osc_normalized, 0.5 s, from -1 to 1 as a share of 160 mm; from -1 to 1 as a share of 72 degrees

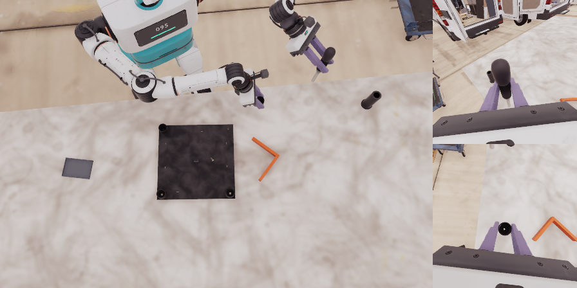R 509 228 105, 21 38 -90, 89 -46 1, 34. L 557 443 289, 72 40 -57, 49 -87 0, 29. Base. Camera 891 -167 1375, -24 12 -96, 47 88 -1

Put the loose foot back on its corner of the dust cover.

[0.111, -0.294, 0.000, -0.003, 0.005, -0.069, 0.58, 0.235, -0.327, 0.000, 0.003, 0.002, -0.071, 1.00, 0.000, -0.001, 0.034]
